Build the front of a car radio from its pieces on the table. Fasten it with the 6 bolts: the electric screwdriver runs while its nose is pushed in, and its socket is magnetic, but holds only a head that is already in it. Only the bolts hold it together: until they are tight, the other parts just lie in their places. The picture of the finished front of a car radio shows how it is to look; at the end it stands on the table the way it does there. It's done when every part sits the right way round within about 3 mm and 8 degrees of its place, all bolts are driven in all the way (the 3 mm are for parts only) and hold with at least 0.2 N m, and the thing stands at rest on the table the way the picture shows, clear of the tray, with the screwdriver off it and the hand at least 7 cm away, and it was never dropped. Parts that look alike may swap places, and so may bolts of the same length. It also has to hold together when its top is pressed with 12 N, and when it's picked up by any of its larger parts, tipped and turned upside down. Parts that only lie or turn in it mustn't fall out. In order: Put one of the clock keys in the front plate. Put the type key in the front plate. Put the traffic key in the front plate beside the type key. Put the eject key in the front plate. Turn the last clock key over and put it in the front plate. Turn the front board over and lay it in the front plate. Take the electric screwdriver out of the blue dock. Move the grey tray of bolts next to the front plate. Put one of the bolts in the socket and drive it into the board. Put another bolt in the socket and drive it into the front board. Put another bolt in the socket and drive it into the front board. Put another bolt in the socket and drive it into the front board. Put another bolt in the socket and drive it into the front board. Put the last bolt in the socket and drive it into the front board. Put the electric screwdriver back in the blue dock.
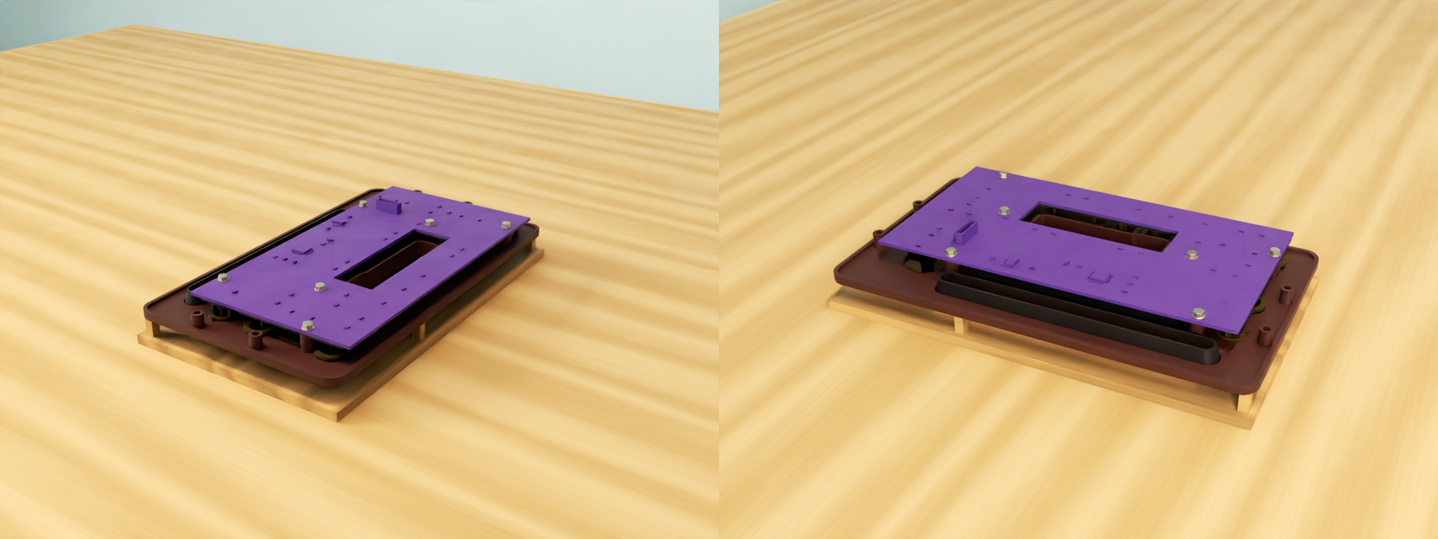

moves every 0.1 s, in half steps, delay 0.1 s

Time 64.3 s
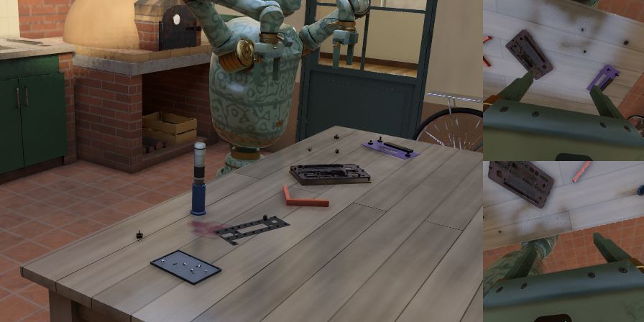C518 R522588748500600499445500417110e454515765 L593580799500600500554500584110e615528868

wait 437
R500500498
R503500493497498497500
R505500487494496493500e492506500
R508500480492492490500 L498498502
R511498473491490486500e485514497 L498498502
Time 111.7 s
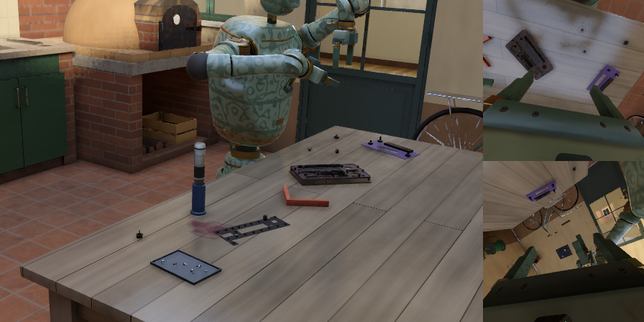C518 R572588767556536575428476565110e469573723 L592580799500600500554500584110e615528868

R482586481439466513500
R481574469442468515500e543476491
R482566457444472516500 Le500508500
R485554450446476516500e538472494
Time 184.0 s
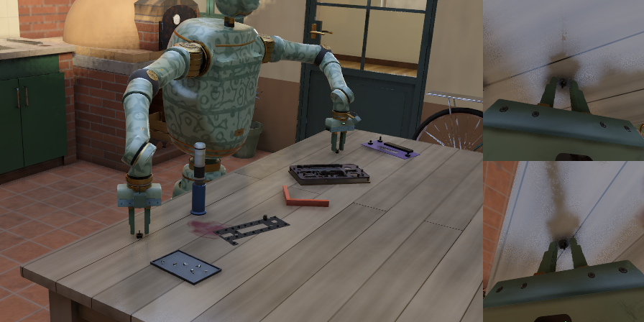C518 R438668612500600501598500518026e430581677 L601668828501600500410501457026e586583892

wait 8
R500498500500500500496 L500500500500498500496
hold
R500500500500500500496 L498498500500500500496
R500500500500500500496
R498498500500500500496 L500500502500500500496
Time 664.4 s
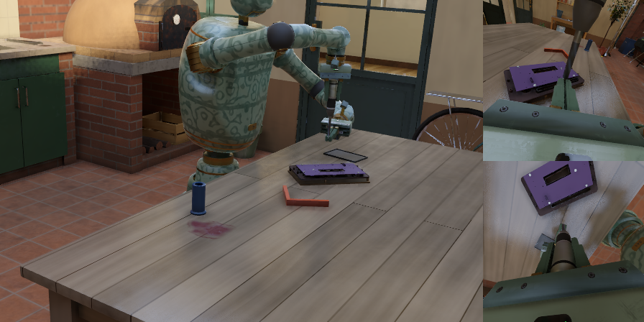C518 R583608783500600499402500479031e530548735 L584644783461521410408500540002e587621902

R498498500500418500500
R498498500500416500500
R498498502500416500500
R498498500500418500500
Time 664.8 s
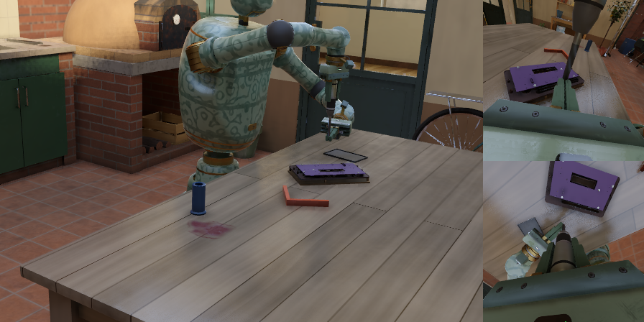C518 R583608783501600499435500424031e529547735 L584644783461521410408500540001e587621902

R498498500500428500500
R498498500500444502500 L498498500
R498498500500464502500
hold
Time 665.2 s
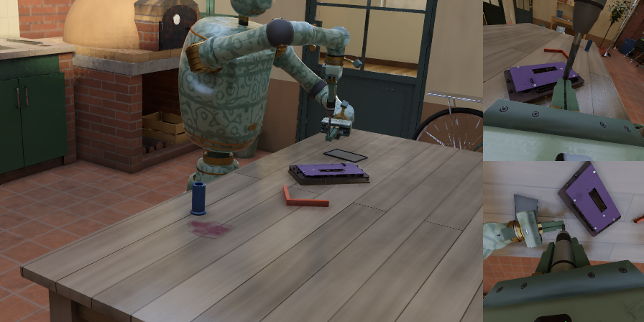C518 R583609783501600500478500402031e529546736 L584644783461521410408500540002e587621902

hold
R498498500498500500500 L498500500
hold
R498496500500500500500
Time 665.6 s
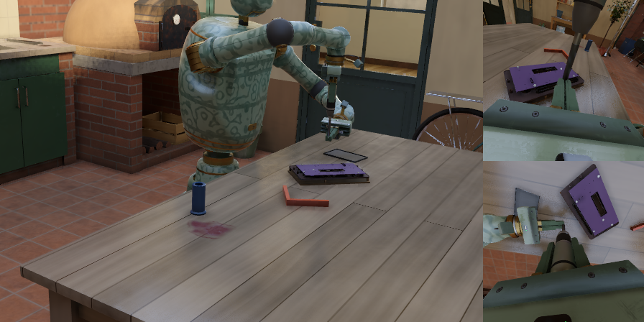C518 R583609783501600500482500402031e529546736 L584644783461521410408500540001e587621902

L500500500
hold
hold
hold
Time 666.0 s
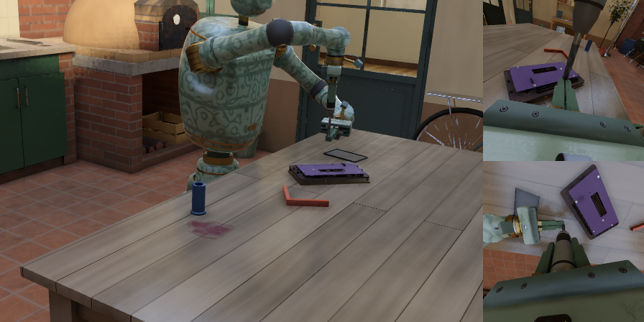C518 R583609783501600500482500402031e529546736 L584644783461521410408500540001e587621901

hold
hold
hold
hold
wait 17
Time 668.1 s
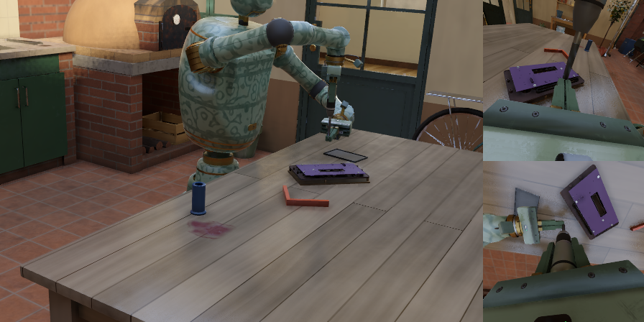C518 R583609783501600500482500402031e529546736 L584644783461521410408500540001e587621901

hold
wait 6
L498498502
L498496502500500500514
L498496500500500500511
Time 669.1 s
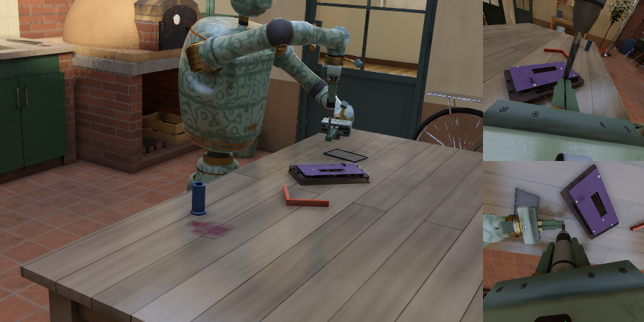C518 R583608783501600500482500402031e529546736 L584644783461521410408500540010e587621902

hold
R500498500
hold
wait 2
R498494502 L498500502
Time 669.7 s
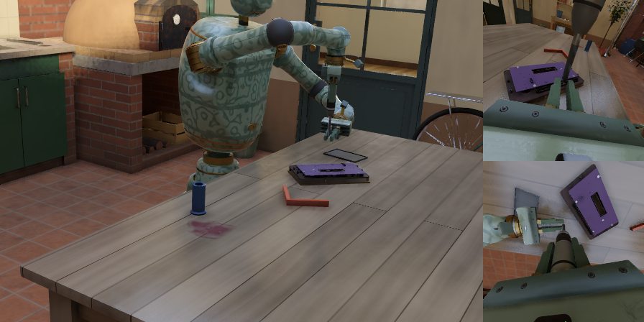C518 R583609783501600500482500402031e529546736 L584644783461521410408500540012e587621902

R498490502 L499500504
R501486496500502500500 L504502507
R504484489500508500500 L508504507
R511490473500520500500 L514508497504500499500
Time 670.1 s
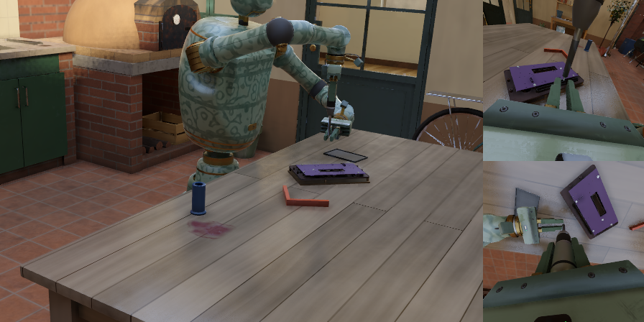C518 R584607782501600500480500402031e529545736 L584645784461521410408500540012e587621902

R519500455500534500500 L521510483507500496500
R523510438500544500500 L533512464509500494500
R525518425500552500500 L540516448511500495500
R528522420500554498500 L544516439513500495500
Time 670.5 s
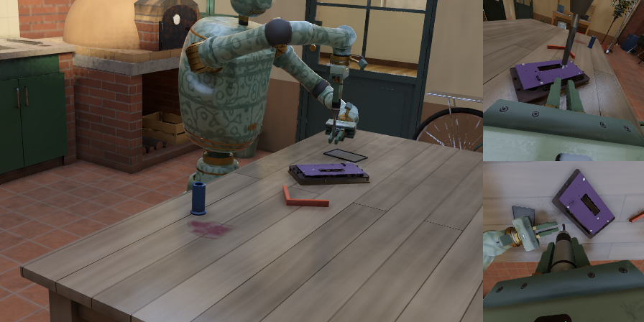C518 R588607774500600500458500409031e528546733 L589647781461525411408500540012e589620897

R528522422498556498500 L546518437515500493500
R526522433498550500500 L542520440515498493500
R522526442500542500500 L536520447511498494500
R514530460500530498500 L524522458507500494500
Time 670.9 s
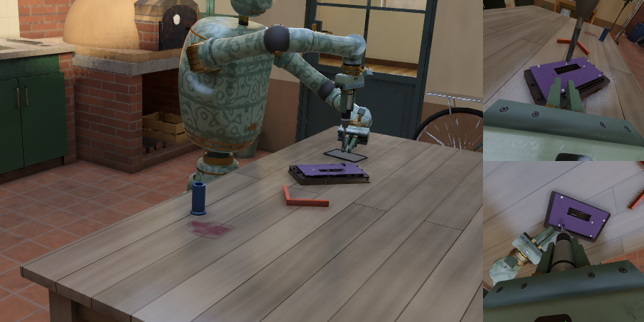C518 R595614755500600499423499437031e528553729 L600652765463537415408499540012e595618877

R507534478500518498500 L512524469505500497500
R504530491500508500500 L504520481
R502526498 L500512490
R500516500 L497506497
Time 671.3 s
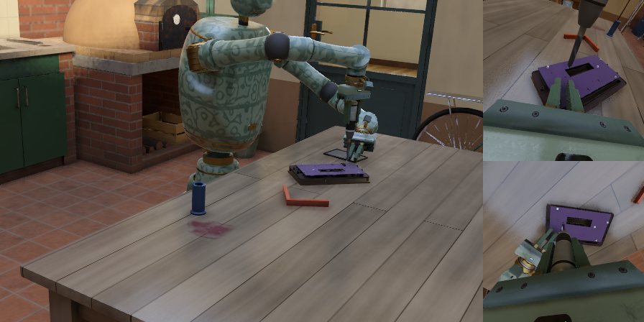C518 R597621751500600499415500447031e528557729 L603656759463540416409500540012e595618870

R498508500
R498502502
R498500502
hold
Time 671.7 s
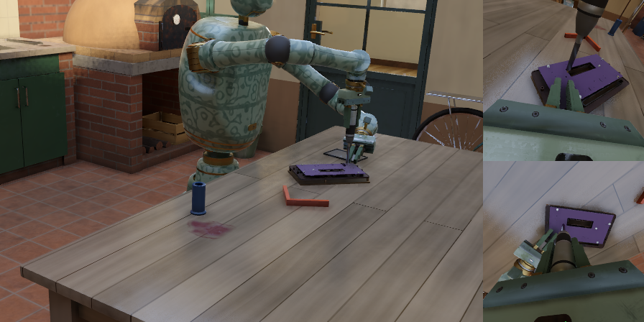C518 R597624751500600499416500446031e529559729 L603657759463540416408500540012e594619869

R498498500
hold
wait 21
R498500502
R498504502
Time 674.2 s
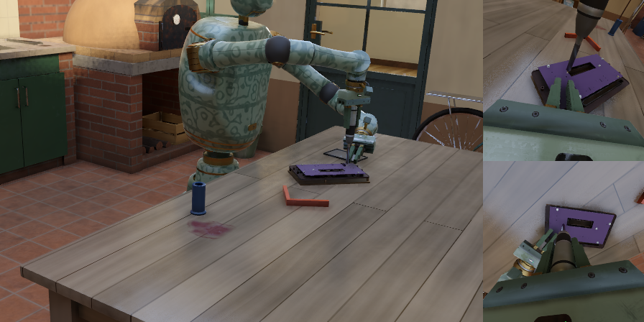C518 R597624751500600499416500446031e529559729 L603657759463540416408500540012e594619869

R498506502
R498506500
R498506500
R500504502
